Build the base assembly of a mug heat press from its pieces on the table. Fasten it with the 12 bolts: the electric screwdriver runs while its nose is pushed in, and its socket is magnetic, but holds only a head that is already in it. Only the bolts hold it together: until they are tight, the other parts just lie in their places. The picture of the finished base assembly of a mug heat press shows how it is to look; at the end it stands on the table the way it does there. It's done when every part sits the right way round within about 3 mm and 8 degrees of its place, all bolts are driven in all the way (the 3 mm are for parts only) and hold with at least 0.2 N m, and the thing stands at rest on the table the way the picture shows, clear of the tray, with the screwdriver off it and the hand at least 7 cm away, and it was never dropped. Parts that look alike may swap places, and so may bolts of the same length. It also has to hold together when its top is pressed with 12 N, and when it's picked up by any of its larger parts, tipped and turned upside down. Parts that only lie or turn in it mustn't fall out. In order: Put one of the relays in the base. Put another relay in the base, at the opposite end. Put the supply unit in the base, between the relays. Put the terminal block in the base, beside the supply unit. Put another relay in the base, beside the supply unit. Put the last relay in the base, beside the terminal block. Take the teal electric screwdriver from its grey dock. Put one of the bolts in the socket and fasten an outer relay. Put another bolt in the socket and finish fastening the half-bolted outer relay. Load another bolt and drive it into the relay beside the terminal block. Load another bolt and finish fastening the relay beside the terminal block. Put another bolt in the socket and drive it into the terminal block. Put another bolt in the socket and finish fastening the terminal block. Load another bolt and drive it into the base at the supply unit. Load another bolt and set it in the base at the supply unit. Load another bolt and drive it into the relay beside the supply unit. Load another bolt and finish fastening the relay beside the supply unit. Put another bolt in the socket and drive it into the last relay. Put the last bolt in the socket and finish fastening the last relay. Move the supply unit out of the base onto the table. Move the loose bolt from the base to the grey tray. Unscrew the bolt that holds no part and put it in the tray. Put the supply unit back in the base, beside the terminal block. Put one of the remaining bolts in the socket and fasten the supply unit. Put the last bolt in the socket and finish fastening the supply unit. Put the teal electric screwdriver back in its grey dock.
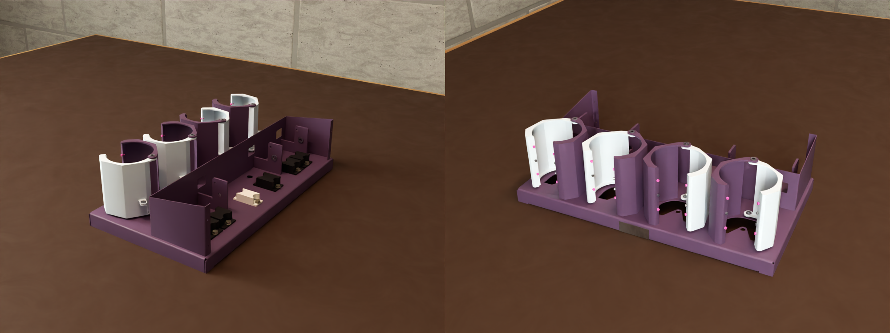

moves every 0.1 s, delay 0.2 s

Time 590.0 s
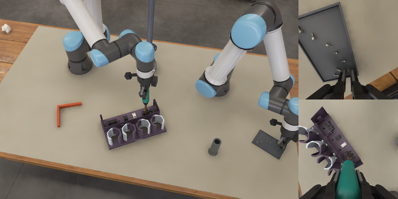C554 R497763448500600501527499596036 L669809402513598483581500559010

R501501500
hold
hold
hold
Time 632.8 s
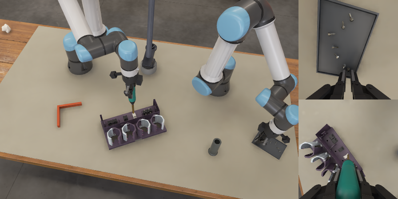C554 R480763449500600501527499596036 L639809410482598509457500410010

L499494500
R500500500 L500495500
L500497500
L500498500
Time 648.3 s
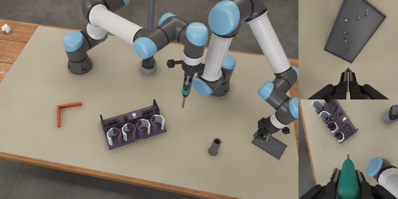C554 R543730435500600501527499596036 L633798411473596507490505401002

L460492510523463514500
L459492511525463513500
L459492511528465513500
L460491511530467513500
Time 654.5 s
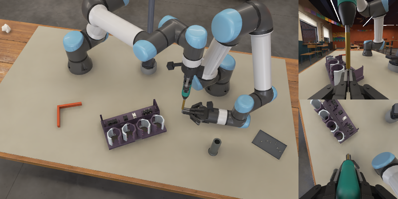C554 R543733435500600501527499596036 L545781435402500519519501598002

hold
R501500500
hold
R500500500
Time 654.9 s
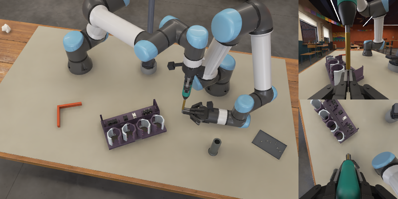C554 R543733435500600501527499596036 L545781435402500519519501598002

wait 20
R500498500
R500497500 L500500500500500500508
R500496500 L500500500500500501500
R501497499
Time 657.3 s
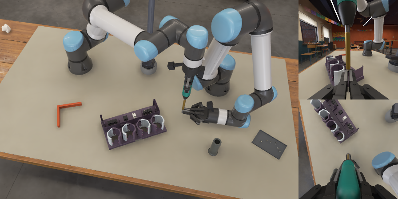C554 R543733435500600501527499596036 L545780435402500519519501598002

R502499499
R502501500 L500501500
R501501500
R500502500
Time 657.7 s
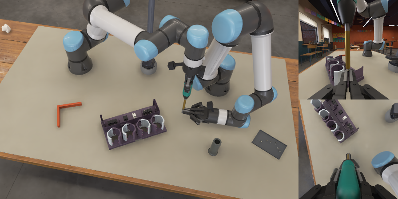C554 R544733435500600501527499596036 L545780435402499519519501598003

hold
R499499501
R498498501
R497499500500505500500
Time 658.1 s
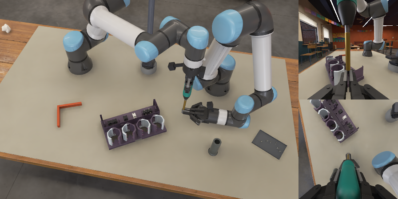C554 R544734435500600501527499596036 L545781435402499519519501598004

R497500500500515500500
R498501500500526500500
R499501500500536500500
R500500499500542500500
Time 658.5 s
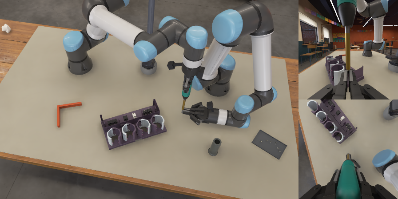C554 R543734435500600501537499593036 L545781435402499519519501598003

R501500499500544500500
R501500500500544500500 L500499500
R500499501500544500500
R500499501500537500500
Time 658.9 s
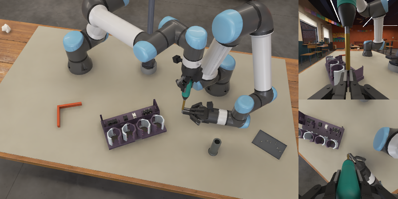C554 R543734435500600501583499556036 L545781435402499519519501598004

R499499501500522500500
R499499500500500500500
R499499499500474500500
R500499499500458500500
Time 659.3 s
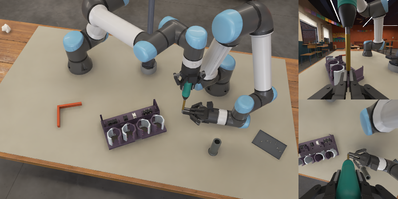C554 R543734435500600500600500508036 L545781435402499519519501598004

R501499500500453500500
R501499500500453500500
R500499501500453500500
R500499501500458500500
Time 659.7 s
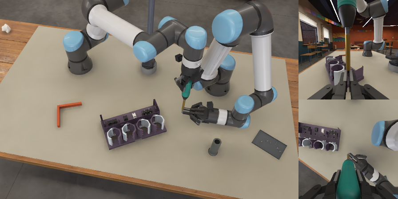C554 R543734435500600501582499557036 L545781435402499519519501598004

R500498500500468500500
R500496500500480500500
R500493500
R500490500500498500500
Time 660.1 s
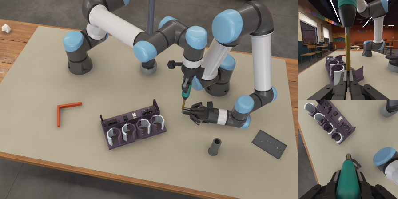C554 R543734435500600501534499594036 L545781435402499519519501598004

R500488500
R500491500
R500495500
hold
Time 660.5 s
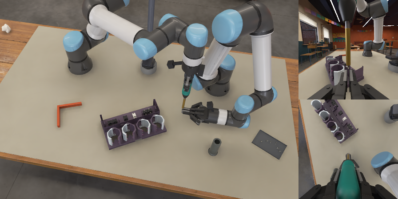C554 R543730435500600501527499596036 L545781435402499519519501598004

hold
hold
hold
hold
hold
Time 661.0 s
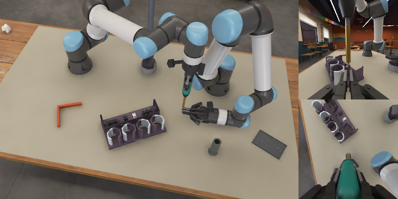C554 R543729435500600501527499596036 L545781435402499519519501598004

hold
hold
hold
hold
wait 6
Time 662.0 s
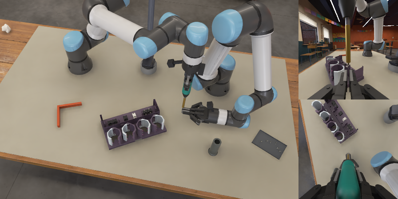C554 R543729435500600501527499596036 L545781435402499519519501598004

hold
hold
hold
hold
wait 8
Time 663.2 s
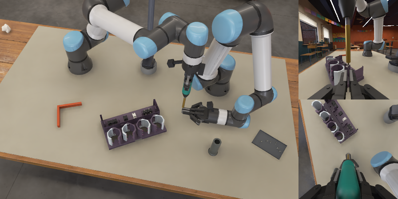C554 R543729435500600501527499596036 L545781435402499519519501598004

hold
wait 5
R497498500 L503500499500500500506
R490496501 L513500497
R480496502 L525501495495500499500
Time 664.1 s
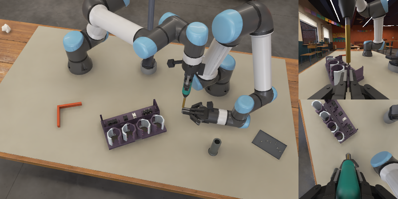C554 R543730435500600501527499596036 L545781435402499519519501598004

R466501504 L532502493483501496500
R455508505 L536504492471503493500
R450510506 L537506492462505492500
R450511505 L536508492458508491500
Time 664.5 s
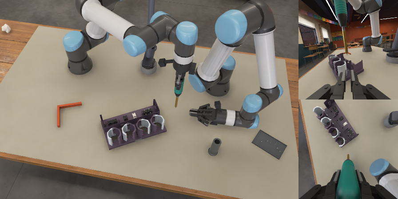C554 R531730436500600501527499596036 L556781433402506519520517597010

R449511505 L535509491456511490500
R450511506 L535508491457513490500
R449511506 L536508492457516489500
R450511506 L536508492458519489500
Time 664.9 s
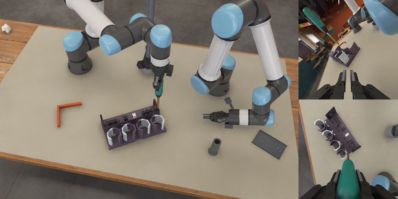C554 R509736439501600501527499596036 L572785429407531519535566567010

R453513506 L536508491460522489500
R460517505 L536508491462523489500
R474524503 L536508491463525489500
R486530502 L536508491464529488500
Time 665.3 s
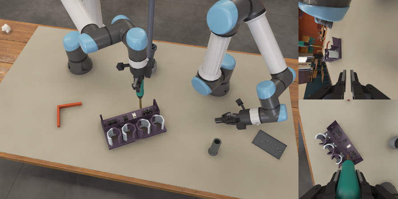C554 R489742441501600501527499596036 L588788425418555518557582506010

R495532501 L535508491467531488500
R499529500 L536507491469532488500
R500522500 L537508491471534487500
R500513500 L537508491473536487500
